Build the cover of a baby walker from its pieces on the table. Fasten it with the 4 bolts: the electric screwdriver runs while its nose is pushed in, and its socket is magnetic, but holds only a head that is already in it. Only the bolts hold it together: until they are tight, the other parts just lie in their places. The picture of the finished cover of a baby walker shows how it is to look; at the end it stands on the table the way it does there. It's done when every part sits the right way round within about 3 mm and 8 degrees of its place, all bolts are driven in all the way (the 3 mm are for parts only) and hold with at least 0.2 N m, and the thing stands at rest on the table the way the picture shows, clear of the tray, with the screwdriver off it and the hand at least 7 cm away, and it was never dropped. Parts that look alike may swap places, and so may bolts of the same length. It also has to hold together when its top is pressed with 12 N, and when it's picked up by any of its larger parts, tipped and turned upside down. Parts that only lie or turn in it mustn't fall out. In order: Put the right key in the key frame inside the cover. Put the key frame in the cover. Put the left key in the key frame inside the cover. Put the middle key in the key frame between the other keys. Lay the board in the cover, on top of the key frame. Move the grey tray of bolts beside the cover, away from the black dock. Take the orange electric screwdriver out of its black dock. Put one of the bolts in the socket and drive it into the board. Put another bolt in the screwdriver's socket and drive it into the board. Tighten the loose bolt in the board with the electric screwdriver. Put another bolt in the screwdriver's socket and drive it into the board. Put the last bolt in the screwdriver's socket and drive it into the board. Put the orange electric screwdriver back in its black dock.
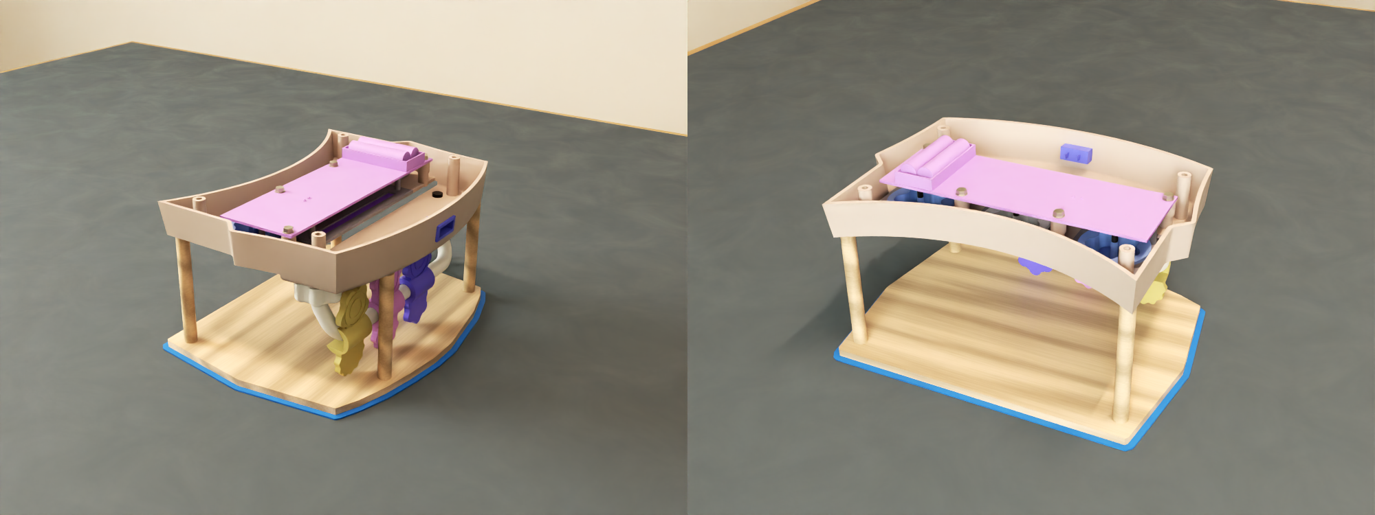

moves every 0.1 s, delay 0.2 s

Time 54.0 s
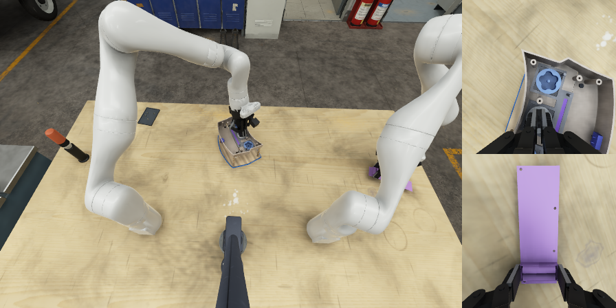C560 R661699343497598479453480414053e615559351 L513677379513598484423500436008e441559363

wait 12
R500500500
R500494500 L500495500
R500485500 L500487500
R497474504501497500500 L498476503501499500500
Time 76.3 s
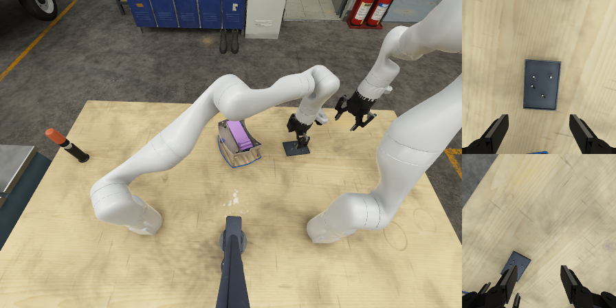C560 R614660378497600495563498422064e588535323 L569683376500600501521501402085e500590342

R466530504497495503500 L453486498499493500500
R465530503498495503500 L452492496499493500500
R463530502498494503460 L453493495500493500500
R463529500498494503478 L451493496500493501500
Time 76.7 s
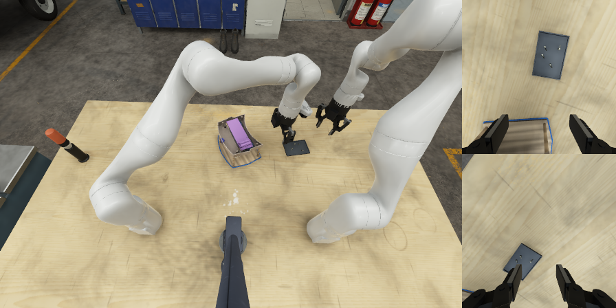C560 R599673381494599491570498428041e585540333 L550675375500600501531501405085e485569342

R464529499498495503500 L449493497499493501500
R469526497498496503500 L449491498499492500500
R474522496499496503500 L449490498500492500475
R481516497500497502500 L449490498500493500500
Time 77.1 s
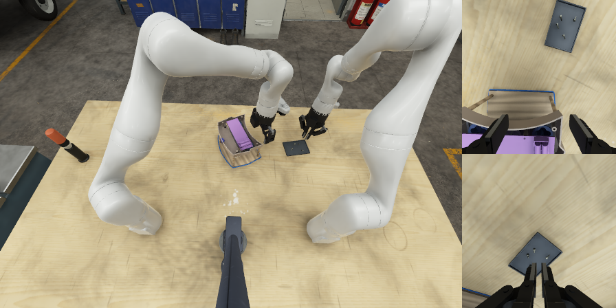C560 R583686381491599486575498434007e581546342 L529672373500600501541501409085e471555339

R488511498500498502500 L449491497500493500500
R493506500500499501500 L448492497499493501500
R497502500 L449490498499493500500
L448491500500493500500
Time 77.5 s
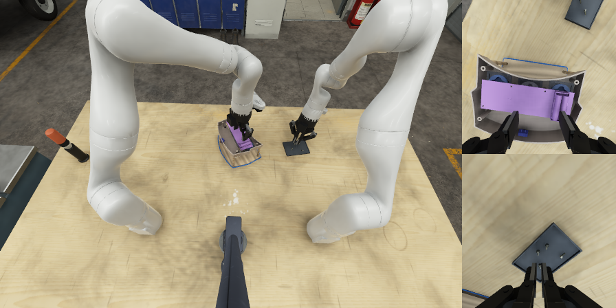C560 R576692380488598485578500438007e579549347 L506668372500600501551501414060e456544334

R500500500 L449494498500493500500
L449495497500493501500
L446493497500493501500
L447492496499492500500
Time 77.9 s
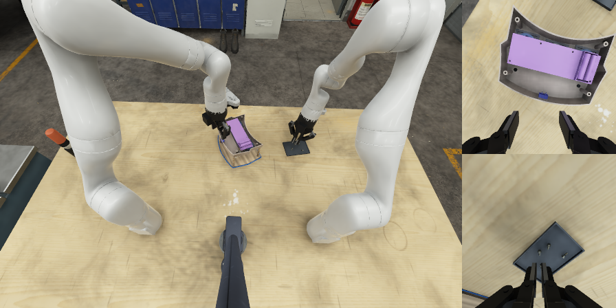C560 R575693380489598485578499438007e579550347 L481664371500600502561501421060e439535326

L449493496499492500500
L450493496500493500500
L449491497500493500500
L450490497499493500500
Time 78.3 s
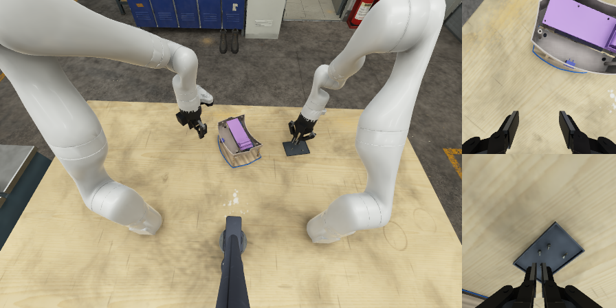C560 R575693380488598485578499438007e579550347 L459661370500600501570501428060e428531317

L450491497499493501500
L449493497500493501500
L449495498500492500500
L449495498500492500500
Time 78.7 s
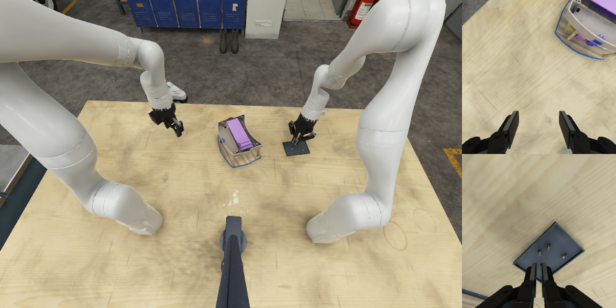C560 R575693380488598485578499438007e579550347 L437657369500600501577501436060e421528308

L449494498500493501500
L450493497499493501500
L451494496499493500500
L451493496500493500500
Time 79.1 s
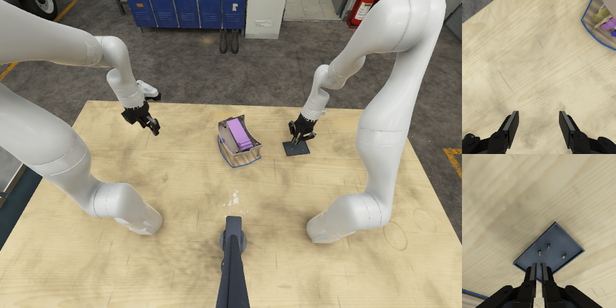C560 R575693380488598485578499438007e579550347 L418655368500600501583501444060e418528304

L449491496500492501500
L449490497500492501500
L450492497500493500500
L450493497500493500500
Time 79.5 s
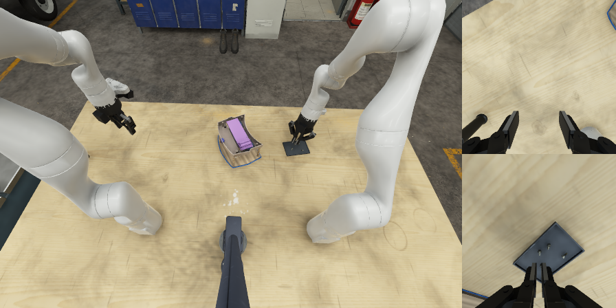C560 R575693380488598485578499438007e579550347 L396651366500600501588501453060e416528303

L449492497499493501500
L448490497499493501500
L448489498500492500500
L449490498500492500500
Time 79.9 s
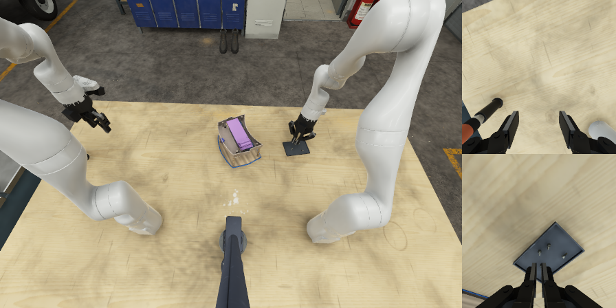C560 R575693380489598485578499438007e579550347 L374648365500600501593501462060e412528307

L450493497500493500500
L450494496500493500500
L449494496500493500500
L453494497500493501500
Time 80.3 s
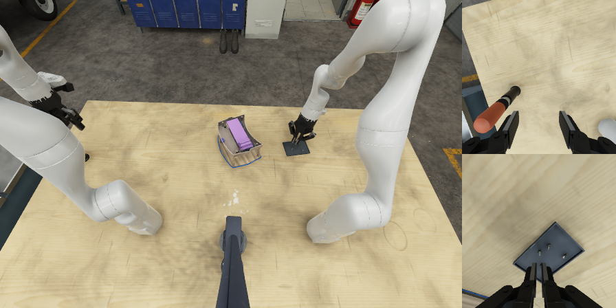C560 R575693380489598485578499438007e579550347 L352644364500600501596500473060e406530314

L460494498500494501500
L470495499500496500500
L479497500500497500500
L489499501
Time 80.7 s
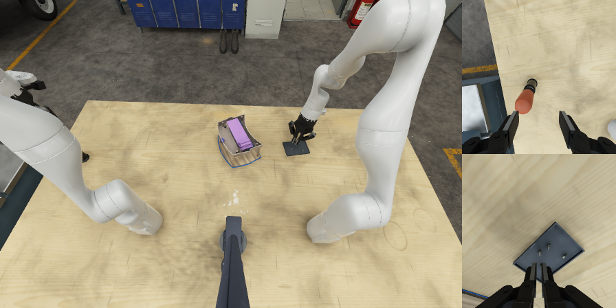C560 R575693380489598485578499438007e579550347 L333641362499600501598501483060e396534321

L494499501
hold
hold
hold
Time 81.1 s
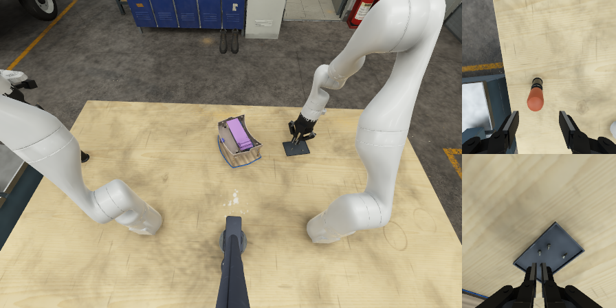C560 R575693380489598485578499438007e579550347 L328640363500600501599501484060e392536323

hold
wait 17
R500502500 L499502500
R500508499500501501500 L498508500
R500513498500502501500 L497515499
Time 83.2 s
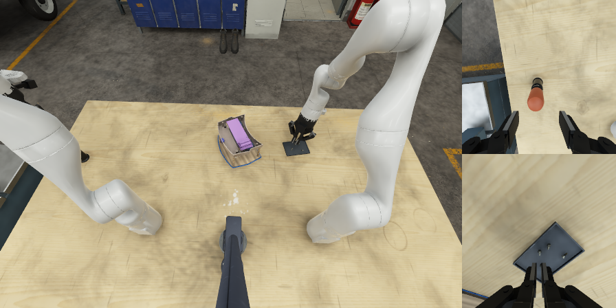C560 R575693380489598485578499438007e579550347 L328640363499600501599501484060e392536323

R501511499 L496520500
R500506500 L497523500
R500505500 L499524500
R500505500 L499522500
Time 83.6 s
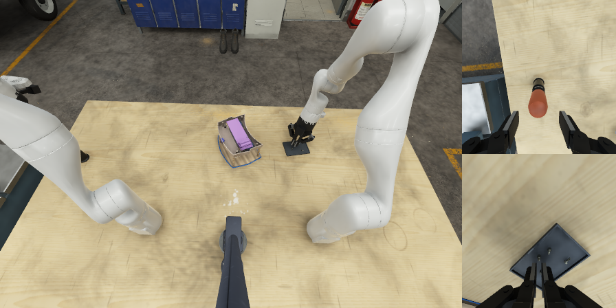C560 R575697379488598485577500436007e580552350 L327649363500600500599500484060e389538326

R500504500 L500522500
R500503500 L500521499
L500517499
L500511500
